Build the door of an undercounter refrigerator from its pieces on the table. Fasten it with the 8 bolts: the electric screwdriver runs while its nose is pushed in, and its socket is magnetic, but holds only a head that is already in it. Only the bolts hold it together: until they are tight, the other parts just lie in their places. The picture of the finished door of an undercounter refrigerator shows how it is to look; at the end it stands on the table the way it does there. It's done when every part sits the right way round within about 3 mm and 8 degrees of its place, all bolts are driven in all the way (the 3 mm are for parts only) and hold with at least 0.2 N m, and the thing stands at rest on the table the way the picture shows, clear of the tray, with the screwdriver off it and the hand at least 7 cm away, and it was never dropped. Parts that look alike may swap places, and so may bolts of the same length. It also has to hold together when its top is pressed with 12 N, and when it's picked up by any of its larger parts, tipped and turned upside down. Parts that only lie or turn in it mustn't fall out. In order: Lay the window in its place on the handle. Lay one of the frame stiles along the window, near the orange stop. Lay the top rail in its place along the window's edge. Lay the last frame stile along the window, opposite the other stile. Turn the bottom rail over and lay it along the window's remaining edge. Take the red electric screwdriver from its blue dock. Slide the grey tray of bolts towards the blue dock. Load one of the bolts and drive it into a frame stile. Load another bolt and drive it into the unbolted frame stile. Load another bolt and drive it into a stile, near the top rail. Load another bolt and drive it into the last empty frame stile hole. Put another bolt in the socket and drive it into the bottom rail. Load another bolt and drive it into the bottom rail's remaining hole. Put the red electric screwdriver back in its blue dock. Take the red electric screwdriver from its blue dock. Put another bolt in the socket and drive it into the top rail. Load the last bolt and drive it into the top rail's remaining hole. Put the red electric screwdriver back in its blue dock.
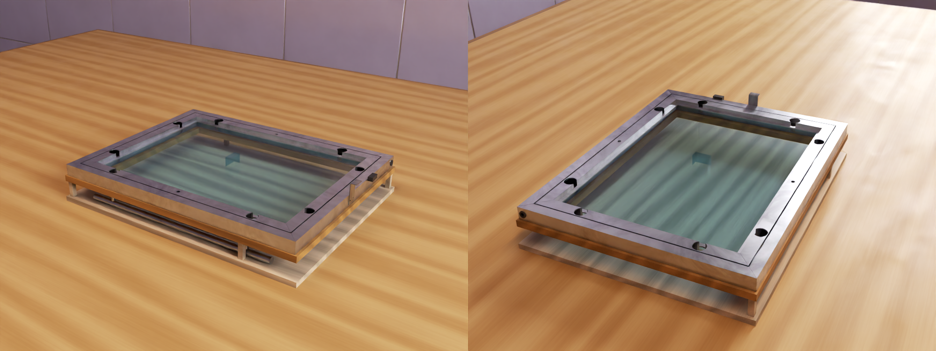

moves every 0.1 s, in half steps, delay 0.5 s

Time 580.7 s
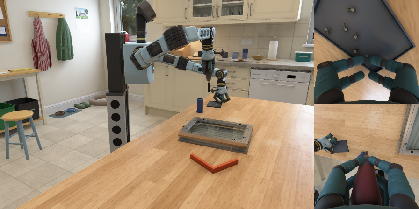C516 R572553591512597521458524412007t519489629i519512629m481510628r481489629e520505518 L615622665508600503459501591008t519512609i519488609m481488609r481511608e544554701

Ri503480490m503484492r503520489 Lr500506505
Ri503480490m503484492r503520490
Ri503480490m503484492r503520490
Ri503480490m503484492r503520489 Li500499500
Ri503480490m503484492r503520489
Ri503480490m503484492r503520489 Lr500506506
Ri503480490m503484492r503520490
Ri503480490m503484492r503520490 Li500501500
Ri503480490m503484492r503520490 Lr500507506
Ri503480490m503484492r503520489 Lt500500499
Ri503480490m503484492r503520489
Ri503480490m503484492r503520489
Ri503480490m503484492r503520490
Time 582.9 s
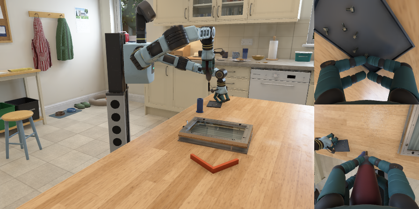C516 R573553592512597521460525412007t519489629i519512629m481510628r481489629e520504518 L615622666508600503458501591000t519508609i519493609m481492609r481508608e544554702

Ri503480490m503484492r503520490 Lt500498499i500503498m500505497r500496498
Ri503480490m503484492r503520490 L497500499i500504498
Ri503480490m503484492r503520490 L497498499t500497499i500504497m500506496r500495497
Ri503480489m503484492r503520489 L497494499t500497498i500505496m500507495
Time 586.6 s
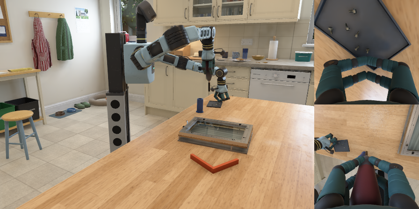C516 R573553592512597521460525412007t519489629i519512629m481510628r481489629e520504518 L615620665508600503458501591000t519504608i519497607m481495609r481505608e544553702

Ri503480489m503484492r503520489
Ri503480489m503484492r503520489
Ri503480489m503484492r503520489
Ri503480489m503484492r503520489
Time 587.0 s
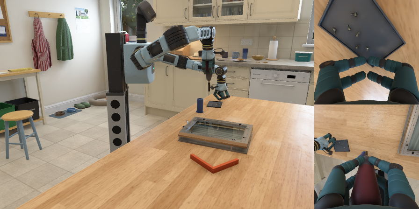C516 R573553592512597521460525412007t519489629i519512629m481510628r481489629e520504518 L614616665508600503458501591004t519511608i519490608m481490608r481510608e544552704

Ri503480489m503484492r503520489
Ri503480489m503484492r503520489
Ri503480489m503484492r503520489
Ri503480489m503484492r503520489
Ri503480489m503484492r503520489
Ri503480489m503484492r503520489
Ri503480489m503484492r503520489
Ri503480489m503484492r503520489
Ri503480489m503484492r503520489
Ri503480489m503484492r503520489
Ri503480489m503484492r503520489
Ri503480489m503484492r503520489
Ri503480489m503484492r503520489
Ri503480489m503484492r503520489
Ri503480489m503484492r503520489
Ri503480489m503484492r503520489
Ri503480489m503484492r503520489
Ri503480489m503484492r503520489
Ri503480489m503484492r503520489
Ri503480489m503484492r503520489
Ri503480489m503484492r503520489
Ri503480489m503484492r503520489
Ri503480489m503484492r503520489
Ri503480489m503484492r503520489
Ri503480489m503484492r503520489
Ri503480489m503484492r503520489
Ri503480489m503484492r503520489
Ri503480489m503484492r503520489
Ri503480489m503484492r503520489
Ri503480489m503484492r503520489
Ri503480489m503484492r503520489
Ri503480489m503484492r503520489
Ri503480489m503484492r503520489
Ri503480489m503484492r503520489
Ri503480489m503484492r503520489
Ri503480489m503484492r503520489
Ri503480489m503484492r503520489
Ri503480489m503484492r503520489
Ri503480489m503484492r503520489
Ri503480489m503484492r503520489
Ri503480489m503484492r503520489
Ri503480489m503484492r503520489
Ri503480489m503484492r503520489
Ri503480489m503484492r503520489
Ri503480489m503484492r503520489
Ri503480489m503484492r503520489 L496502502500494500500
Ri503480489m503484492r503520489 L490512503500484500500
Ri503480489m503484492r503520489 L487520504500474500500
Ri503480489m503484492r503520489 L487526504500472500500
Ri503480489m503484492r503520489 L488526503500476500500
Ri503480489m503484492r503520489 L492526502
Ri503480489m503484492r503520489 L494518501500494500500
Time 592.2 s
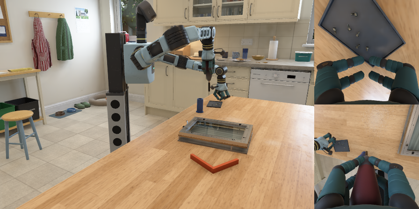C516 R573553592512597521460525412007t519489629i519512629m481510628r481489629e520504518 L614616665508600503458501591007t519512609i519488609m481488609r481512609e544552704

Ri503480489m503484492r503520489 L496510500
Ri503480489m503484492r503520489
Ri503480489m503484492r503520489 Lt500501501m500499502
Ri503480489m503484492r503520489 Li500499501
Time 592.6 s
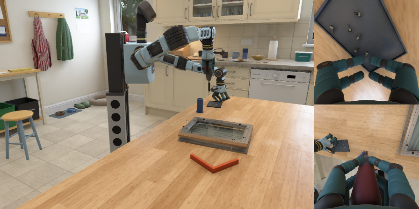C516 R573553592512597521460525412007t519489629i519512629m481510628r481489629e520504518 L613621666507600505445500583007t519512609i519488609m481488609r481512609e543554704

Ri503480489m503484492r503520489 Lm500499503
Ri503480489m503484492r503520489
Ri503480489m503484492r503520489
Ri503480489m503484492r503520489 Li500499502m500498504
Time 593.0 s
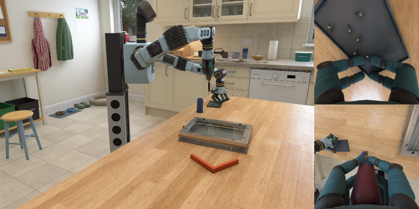C516 R573553592512597521460525412007t519489629i519512629m481510628r481489629e520504518 L612622666507600505442500582007t519511608i519489608m481489607r481512609e543555703

Ri503480489m503484492r503520489 Lt500501502
Ri503480489m503484492r503520489
Ri503480489m503484492r503520489
Ri503480489m503484492r503520489 Lt500502501i500498501m500497504
Ri503480489m503484492r503520489
Ri503480489m503484492r503520489
Ri503480489m503484492r503520489 L496508502
Ri503480489m503484492r503520489
Ri503480489m503484492r503520489 Lm500496505
Ri503480489m503484492r503520489
Ri503480489m503484492r503520489
Ri503480489m503484492r503520489 Lm500495505
Ri503480489m503484492r503520489 Lt500500501i500500501m500497505r500499500
Ri503480489m503484492r503520489 Lt500495500i500505500m500503502r500495500
Ri503480489m503484492r503520489 Lm500504501
Ri503480489m503484492r503520489 Lt500495500i500505500m500504501r500495500
Ri503480489m503484492r503520489 Lt500495500i500505500m500504501r500495500
Ri503480489m503484492r503520489 Lt500499500i500501499m500501500r500498499
Ri503480489m503484492r503520489 Lt500498499i500504498m500503499r500495497
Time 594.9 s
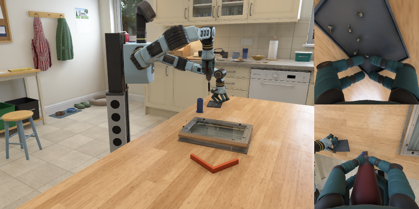C516 R573553592512597521460525412007t519489629i519512629m481510628r481489629e520504518 L612622666508600505442501582008t519512609i519488609m481489609r481512609e543555703

Ri503480489m503484492r503520489 Lt500498498i500504497m500504498r500494496
Ri503480489m503484492r503520489 Lt500498499i500504498
Ri503480489m503484492r503520489 L496502502
Ri503480489m503484492r503520489 L496498502m500504499
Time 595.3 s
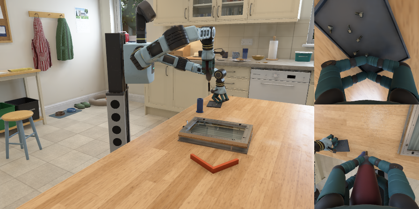C516 R573553592512597521460525412007t519489629i519512629m481510628r481489629e520504518 L612622666507600505443500582000t519506609i519494608m481494608r481507610e543555703

Ri503480489m503484492r503520489 L496494502
Ri503480489m503484492r503520489 L496490502
Ri503480489m503484492r503520489 L496486502
Ri503480489m503484492r503520489 L497484499t500498499
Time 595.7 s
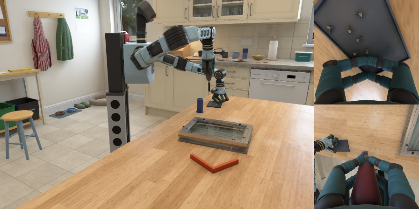C516 R573553592512597521460525412007t519489629i519512629m481510628r481489629e520504518 L612623666507600505443500582000t519505607i519496607m481494607r481506609e543555703

Ri503480489m503484492r503520489 L498486501
Ri503480489m503484492r503520489 L498490501e504490498
Ri503480489m503484492r503520489 Li500503498
Ri503480489m503484492r503520489 L496496502
Ri503480489m503484492r503520489
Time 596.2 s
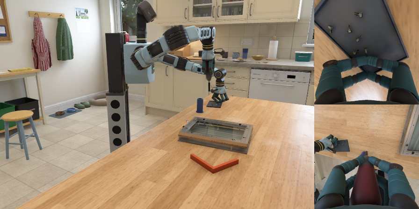C516 R573553592512597521460525412007t519489629i519512629m481510628r481489629e520504518 L612621666507600505443500582000t519505608i519496608m481494608r481506609e543554704

Ri503480489m503484492r503520489
Ri503480489m503484492r503520489
Ri503480489m503484492r503520489
Ri503480489m503484492r503520489
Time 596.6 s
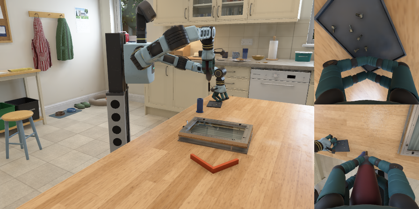C516 R573553592512597521460525412007t519489629i519512629m481510628r481489629e520504518 L612620666507600505443500582000t519505608i519496608m481494608r481506609e543553704

Ri503480489m503484492r503520489
Ri503480489m503484492r503520489
Ri503480489m503484492r503520489
Ri503480489m503484492r503520489
Ri503480489m503484492r503520489
Ri503480489m503484492r503520489
Ri503480489m503484492r503520489
Ri503480489m503484492r503520489 L498498501
Ri503480489m503484492r503520489
Ri503480489m503484492r503520489
Ri503480489m503484492r503520489
Ri503480489m503484492r503520489
Ri503480489m503484492r503520489
Ri503480489m503484492r503520489
Ri503480489m503484492r503520489
Ri503480489m503484492r503520489 L497494499
Ri503480489m503485492r503520489 L497480499t500502500i500499500m500501499r500499498
Ri503480489m503485492r503520489 L497472499t500506501i500495501m500496500r500504499
Ri503480489m503484492r503520489 L498476501t500507501i500493501m500494501r500506500
Ri503480489m503484492r503520489 L498488501498498501500
Ri503480489m503484492r503520489
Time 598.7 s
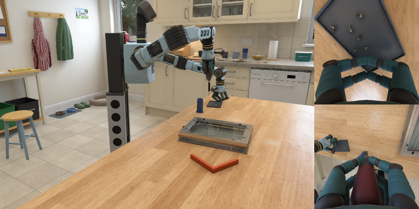C516 R573553592512597521460525412007t519489629i519512629m481510628r481489629e520504518 L612620666507600505443500582000t519505608i519496608m481494608r481506609e543553705

Ri503480489m503485492r503520489
Ri503480489m503485492r503520489
Ri503480489m503484492r503520489
Ri503480489m503484492r503520489
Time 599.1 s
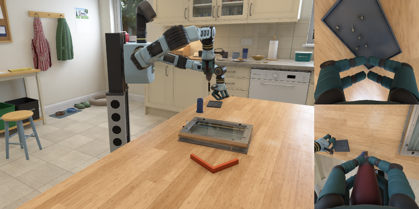C516 R573553592512597521460525412007t519489629i519512629m481510628r481489629e520504518 L612616666507600505443500582003t519510609i519491609m481491608r481510609e544552705

Ri503480489m503484492r503520489
Ri503480489m503485492r503520489
Ri503480489m503485492r503520489
Ri503480489m503485492r503520489
Ri503480489m503484492r503520489
Ri503480489m503484492r503520489
Ri503480489m503485492r503520489
Ri503480489m503485492r503520489
Ri503480489m503485492r503520489
Ri503480489m503485492r503520489
Ri503480489m503485492r503520489
Ri503480489m503485492r503520489
Ri503480489m503485492r503520489
Ri503480489m503485492r503520489
Ri503480489m503485492r503520489
Ri503480489m503485492r503520489
Ri503480489m503485492r503520489
Ri503480489m503485492r503520489
Ri503480489m503485492r503520489
Ri503480489m503485492r503520489
Ri503480489m503485492r503520489
Ri503480489m503485492r503520489
Ri503480489m503485492r503520489
Ri503479489m503485492r503520489
Ri503479489m503485492r503520489
Ri503480489m503485492r503520489
Ri503480489m503485492r503520489
Ri503479489m503485492r503520489
Ri503479489m503485492r503520489
Ri503479489m503485492r503520489
Ri503479489m503485493r503520490
Ri503479489m503485493r503520490
Ri503479489m503485492r503520489
Ri503479489m503484492r503520489
Ri503479489m503484492r503520489
Ri503479489m503485492r503520489
Ri503479489m503485492r503520489
Ri503479489m503485492r503520489
Ri503479489m503485493r503520490
Ri503479489m503485493r503520490
Ri503479489m503485492r503520489
Ri503479489m503484492r503520489
Ri503479489m503484492r503520489
Ri503479489m503485492r503520489
Ri503479489m503485492r503520489
Ri503479489m503485492r503520489 L496498500500494500500
Ri503479489m503485493r503520490 L491498500498478501500
Ri503479489m503485493r503520490 L484498499496454502500
Ri503479489m503485493r503520490 L478498500493428504500
Ri503479489m503485492r503520489 L473498500492416506500
Ri503479489m503484492r503520489 L476500501494426505500
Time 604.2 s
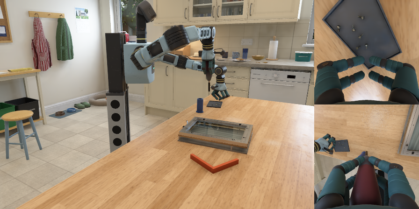C516 R573553592512597521460525412007t519489629i519512629m481510628r481489629e520504518 L612616666507600504442501581007t519512609i519488609m481488609r481512609e544552705

Ri503479489m503484492r503520489 L483500502495446504500
Ri503479489m503485492r503520489 L489500501
Ri503479489m503485492r503520489 L494498501498488501500
Ri503479488m503485492r503520489
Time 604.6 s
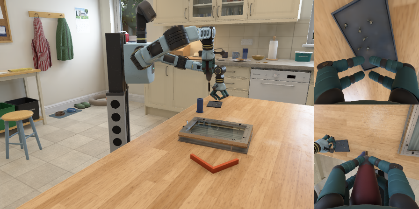C516 R573553592512597521460525412007t519489629i519512629m481510628r481489629e520504518 L610616666504600503421502561007t519512609i519488609m481488609r481512609e543553706

Ri503479489m503485493r503520490
Ri503479489m503485493r503520490
Ri503479489m503485493r503520490
Ri503479489m503485492r503520489
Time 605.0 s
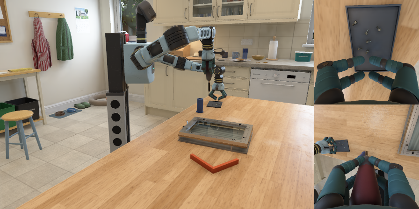C516 R573553592512597521460525412007t519489629i519512629m481510628r481489629e520504518 L607616666501600501406501535007t519512609i519488609m481488609r481512609e542554707

Ri503479489m503484492r503520489
Ri503479489m503484492r503520489
Ri503479488m503485492r503520489
Ri503479488m503485492r503520489
Ri503479489m503485493r503520490
Ri503479489m503485493r503520490
Ri503479489m503485493r503520490
Ri503479489m503485492r503520489
Ri503479489m503485492r503520489
Ri503479489m503485492r503520489
Ri503479489m503485493r503520490
Ri503479489m503485493r503520490
Ri503479489m503485493r503520490
Ri503479489m503485492r503520489
Ri503479489m503485492r503520489
Ri503479489m503485492r503520489
Ri503479489m503485493r503520490
Ri503479489m503485493r503520490
Ri503479488m503485492r503520489
Ri503479489m503485492r503520489
Ri503479489m503485492r503520489
Ri503479489m503485493r503520490
Ri503479489m503485493r503520490
Ri503479488m503485492r503520489
Ri503479489m503485492r503520489
Ri503479489m503485492r503520489
Ri503479489m503485493r503520490
Ri503479488m503485492r503520489
Ri503479488m503485492r503520489
Ri503479488m503485492r503520489
Ri503479489m503485493r503520490
Ri503479489m503485493r503520490
Ri503479489m503485493r503520489
Ri503479489m503485492r503520489 L498502501
Ri503479489m503485492r503520489 L498514501
Ri503479489m503485492r503520489 L496526500
Ri503479488m503485492r503520489 L496530500
Ri503479488m503485492r503520489 L496528500
Ri503479489m503485493r503520490 L498522501
Ri503479489m503485493r503520490 L498516501e503498492
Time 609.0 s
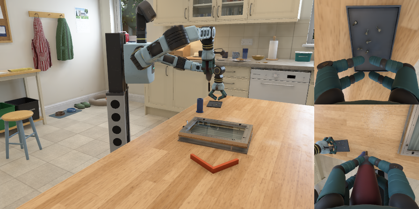C516 R573553592512597521460525412007t519489629i519512629m481510628r481489629e520504518 L607616666501600501406501534007t519512609i519488609m481488609r481512609e542554708

Ri503479489m503485493r503520489
Ri503479489m503485492r503520489 L498504501
Ri503479489m503485492r503520489
Ri503479489m503485492r503520489 Lm500499500
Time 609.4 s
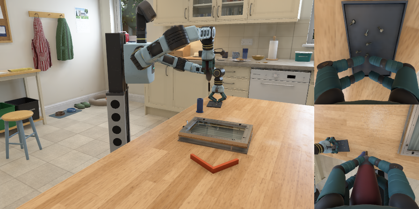C516 R573553592512597521460525412007t519489629i519512629m481510628r481489629e520504518 L607621666501600501406501534007t519512609i519488609m481488609r481512609e541556707

Ri503479488m503485492r503520489 Lt500501501i500499501
Ri503479488m503485492r503520489 L498502501
Ri503479489m503485493r503520489 Lm500499501
Ri503479489m503485493r503520489 Lr500501501
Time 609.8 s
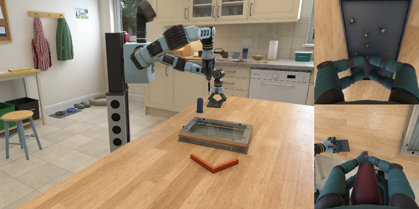C516 R573553592512597521460525412007t519489629i519512629m481510628r481489629e520504518 L607623666501600501406501534007t519512609i519489609m481489609r481512609e542556706

Ri503479489m503485493r503520489
Ri503479488m503485492r503520489 Li500498501
Ri503479489m503485492r503520489
Ri503479489m503485492r503520489
Ri503479489m503485493r503520490 Lt500501502
Ri503479488m503485492r503520489 Li500499502
Ri503479488m503485492r503520489 Lr500501501
Ri503479489m503485493r503520489
Ri503479489m503485493r503520489 Lt500502501
Ri503479489m503485493r503520489
Ri503479488m503485492r503520489 Li500499501
Ri503479489m503485492r503520489
Ri503479489m503485492r503520489 Lt500496501i500504501m500505500r500495500
Ri503479488m503485492r503520489 Lt500495500i500505500
Ri503479488m503485492r503520489 Lt500495500i500505500m500505500r500495500
Ri503479489m503485493r503520489 Lt500495500i500505500m500505500r500495500
Ri503479489m503485493r503520489 Lt500498499i500503498m500503498r500497498
Ri503479489m503485493r503520489 Lt500496498i500506496m500506496r500494496
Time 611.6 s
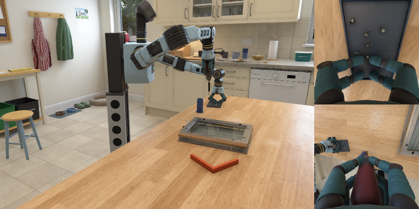C516 R573553592512597521460525412007t519489629i519512629m481510628r481489629e520504518 L607622666501600501406501534008t519512609i519488609m481488609r481512609e542556706

Ri503479488m503485492r503520489 Lt500497497i500506495m500507495r500493495
Ri503479488m503485492r503520489 Lt500498499i500503499m500504498r500496498
Ri503479489m503485492r503520489 Lm500504498r500496498
Ri503479489m503485493r503520489 Li500504498m500505497r500495497
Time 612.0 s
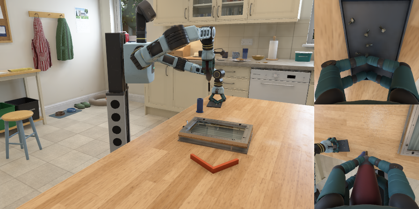C516 R573553592512597521460525412007t519489629i519512629m481510628r481489629e520504518 L607623666501600501406501534000t519506609i519494609m481493609r481507609e542556706

Ri503479489m503485493r503520489 L497498499t500497498
Ri503479488m503485492r503520489 L497494499i500505497m500506496r500494496
Ri503479488m503485492r503520489 L498490501i500506496m500507495r500493495
Ri503479488m503485492r503520489 L498486501t500496498
Ri503479489m503485493r503520489 L498484501t500496497i500507495m500508494r500492494
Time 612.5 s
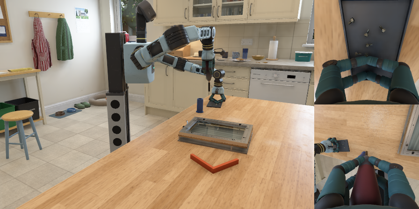C516 R573553592512597521460525412007t519489629i519512629m481510628r481489629e520504518 L607623666501600501406501534000t519505608i519495608m481494608r481506608e542556706

Ri503479489m503485493r503520489 L496486502t500495496
Ri503479489m503485493r503520489 Li500508494m500509494r500491494
Ri503479488m503485492r503520489
Ri503479488m503485492r503520489
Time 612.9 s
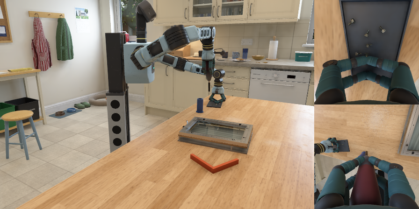C516 R573553592512597521460525412007t519489629i519512629m481510628r481489629e520504518 L607622666501600501406501534000t519505608i519495608m481494608r481506608e542556706

Ri503479489m503485492r503520489 L497498499
Ri503479489m503485493r503520489 Lm500509493r500491493
Ri503479489m503485493r503520489
Ri503479489m503485493r503520489
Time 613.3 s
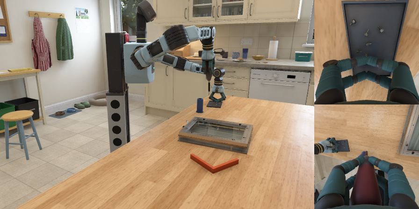C516 R573553592512597521460525412007t519489629i519512629m481510628r481489629e520504518 L607620666501600501406501534000t519505608i519495608m481495608r481505608e542555707

Ri503479488m503485492r503520489
Ri503479488m503485492r503520489
Ri503479489m503485492r503520489
Ri503479489m503485493r503520489
Ri503479489m503485493r503520489
Ri503479489m503485493r503520489
Ri503479488m503485492r503520489
Ri503479488m503485492r503520489
Ri503479489m503485492r503520489
Ri503479489m503485493r503520489
Ri503479489m503485493r503520489
Ri503479489m503485493r503520489
Ri503479488m503485492r503520489
Ri503479488m503485492r503520489 L503498510
Ri503479489m503485492r503520489 L509498522
Ri503479489m503485493r503520489 L518500538500498500500
Ri503479489m503485493r503520489 L525500550
Ri503479489m503485493r503520489 L530500557500498500500
Ri503479488m503485492r503520489 L532500560
Ri503479488m503485492r503520489 L530500557500498500500
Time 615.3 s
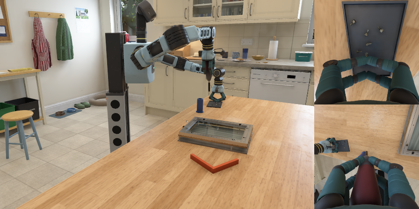C516 R573553592512597521460525412007t519489629i519512629m481510628r481489629e520504518 L607620666501600501406501534000t519505608i519495608m481495609r481505609e542555707

Ri503479488m503485492r503520489 L526500549
Ri503479489m503485493r503520489 L517506534
Ri503479489m503485493r503520489 L507512519
Ri503479489m503485493r503520489 L501514506
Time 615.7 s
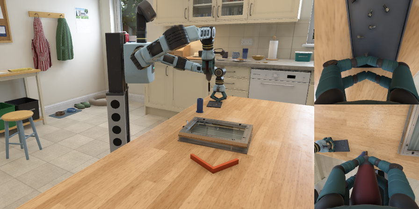C516 R573553592512597521460525412007t519489629i519512629m481510628r481489629e520504518 L612620674501600501406500533000t519505608i519495608m481495609r481505609e542554707

Ri503479488m503485492r503520489
Ri503479488m503485492r503520489
Ri503479489m503485492r503520489
Ri503479489m503485493r503520489
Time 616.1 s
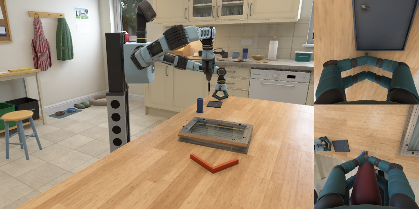C516 R573553592512597521460525412007t519489629i519512629m481510628r481489629e520504518 L617621682500600501405500533000t519505608i519495608m481495609r481505609e543553705

Ri503479489m503485493r503520489
Ri503479489m503485493r503520489
Ri503479488m503485492r503520489
Ri503479488m503485492r503520489
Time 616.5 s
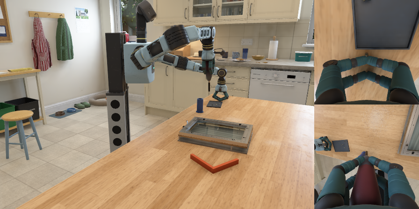C516 R573553592512597521460525412007t519489629i519512629m481510628r481489629e520504518 L617623683500600501405500533000t519505608i519495608m481495609r481505609e543553704

Ri503479488m503485492r503520489
Ri503479489m503485493r503520489
Ri503479489m503485493r503520489 Li500508493
Ri503479489m503485493r503520489
Ri503479488m503485492r503520489
Ri503479488m503485492r503520489
Ri503479489m503485492r503520489
Ri503479489m503485493r503520489
Ri503479489m503485493r503520489
Ri503479489m503485493r503520489
Ri503479488m503485492r503520489
Ri503479488m503485492r503520489
Ri503479488m503485492r503520489
Ri503479489m503485493r503520489
Ri503479489m503485493r503520489
Ri503479489m503485493r503520489
Ri503479488m503485492r503520489
Ri503479488m503485492r503520489
Ri503479488m503485492r503520489
Ri503479489m503485493r503520489
Ri503479489m503485493r503520489
Ri503479489m503485493r503520489
Ri503479488m503485492r503520489 L496498495t500495497
Ri503479488m503485492r503520489 L494498492i500508494
Ri503479489m503485492r503520489 L492498488m500508494r500492494
Ri503479489m503485493r503520489 L493498490
Ri503479489m503485493r503520489 L494498492
Ri503479489m503485493r503520489 L495498494
Ri503479488m503485492r503520489 L494498492
Ri503479488m503485492r503520489
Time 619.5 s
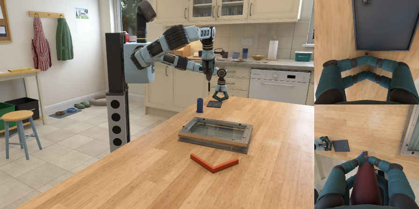C516 R573553592512597521460525412007t519489629i519512629m481510628r481489629e520504518 L617623682501600501405500533000t519505608i519495609m481495609r481505609e543554704

Ri503479488m503485492r503520489
Ri503479489m503485493r503520489
Ri503479489m503485493r503520489
Ri503479489m503485493r503520489
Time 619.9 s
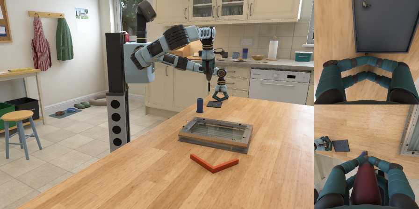C516 R573553592512597521460524412007t519489629i519512629m481510628r481489629e520504518 L616623682501600501405500532000t519505609i519495609m481495609r481505609e543554704

Ri503479488m503485492r503520489
Ri503479488m503485492r503520489
Ri503479488m503485492r503520489 Lt500493494i500511490m500512490r500489490
Ri503479489m503485493r503520489 Lt500491492i500514487m500514487r500486487
Ri503479489m503485493r503520489 L497496499
Ri503479489m503485493r503520489 Li500515486m500515487r500485487
Ri503479488m503485492r503520489 L498492501
Ri503479488m503485492r503520489 L500488504
Ri503479489m503485492r503520489 L499482507
Ri503479489m503485493r503520489 L499480507
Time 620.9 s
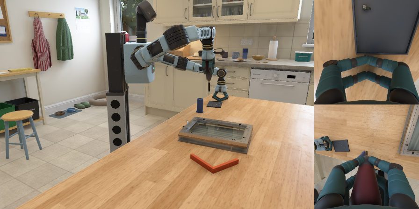C516 R573553592512597521460525412007t519489629i519512629m481510628r481489629e520504518 L616623681501600501405500532000t519505609i519495609m481495608r481505608e543554704

Ri503479489m503485493r503520489 L498482505
Ri503479489m503485493r503520489 L497488504499498498500
Ri503479488m503485492r503520489
Ri503479488m503485492r503520489
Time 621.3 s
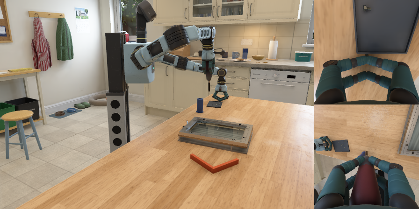C516 R573553592512597521460525412007t519489629i519512629m481510628r481489629e520504518 L617622681501600501405500533000t519505609i519495609m481495608r481505608e543554704

Ri503479489m503485493r503520489 L497498499500500500500
Ri503479489m503485493r503520489
Ri503479489m503485493r503520489
Ri503479488m503485492r503520489
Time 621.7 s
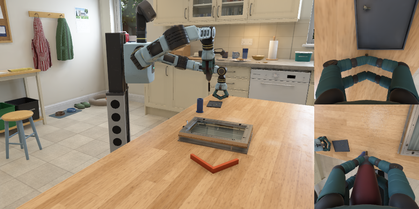C516 R573553592512597521460525412007t519489629i519512629m481510628r481489629e520504518 L617619682501600501405501532000t519505609i519495609m481495608r481505608e543553705

Ri503479488m503485492r503520489
Ri503479489m503485492r503520489
Ri503479489m503485493r503520489
Ri503479489m503485493r503520489
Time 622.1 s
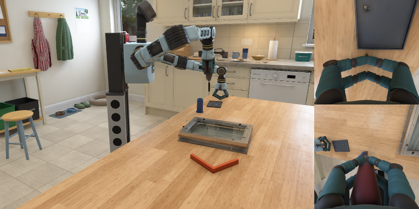C516 R573553592512597521460525412007t519489629i519512629m481510628r481489629e520504518 L617619682501600501405501532000t519505609i519495609m481495608r481505608e543553705

Ri503479489m503485493r503520489
Ri503479489m503485493r503520489
Ri503479488m503485492r503520489
Ri503479488m503485492r503520489
Ri503479489m503485492r503520489
Ri503479489m503485493r503520489
Ri503479489m503485493r503520489
Ri503479489m503485493r503520489
Ri503479489m503485493r503520489
Ri503479488m503485492r503520489
Ri503479488m503485492r503520489
Ri503479489m503485492r503520489
Ri503479489m503485493r503520489
Ri503479489m503485493r503520489
Ri503479489m503485493r503520489
Ri503479489m503485493r503520489
Ri503479488m503485492r503520489
Ri503479488m503485492r503520489
Ri503479489m503485492r503520489
Ri503479489m503485493r503520489
Ri503479489m503485493r503520489
Ri503479489m503485493r503520489
Ri503479489m503485493r503520489
Ri503479488m503485492r503520489 L492496497495500503500
Ri503479488m503485492r503520489 L483490493487502504500
Ri503479489m503485492r503520489 L474484488476502510500
Ri503479489m503485493r503520489 L465480484466502512500
Ri503479489m503485493r503520489 L461480479461502515500
Ri503479489m503485493r503520489 L457480476459502516500
Ri503479489m503485493r503520489 L455480475458502518500
Ri503479488m503485492r503520489 L453480476458502518500e485512523
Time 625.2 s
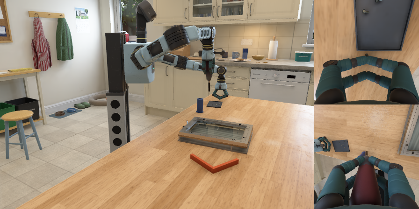C516 R573553592512597521460525412007t519489629i519512629m481510628r481489629e520504518 L615618681499600496405501532000t519505609i519495609m481495608r481505608e543553706

R498496505i503479488m503485492r503520489 L452482475457502517500
R498498514i503479489m503485492r503520489 L452482475457502517500
R500502536i503479489m503485493r503520489 L454482474455502518500
R500508558i503479489m503485493r503520489 L456484475455502518500
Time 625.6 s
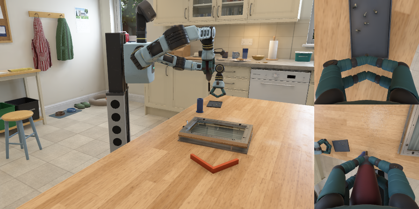C516 R573553592512597521460525412007t519489629i519512629m481510628r481489629e520504518 L609615677491596475406500533000t519505609i519495609m481495608r481505608e540555711

R500510587i503479489m503485493r503520489 L456486475455504518500
R501512606i503479489m503485493r503520489e553480576 L454486474457504517500
R501516620i503479488m503485492r503520489 L454486474457502517500
R501520624i503479488m503485492r503520489 L454486474457502517500
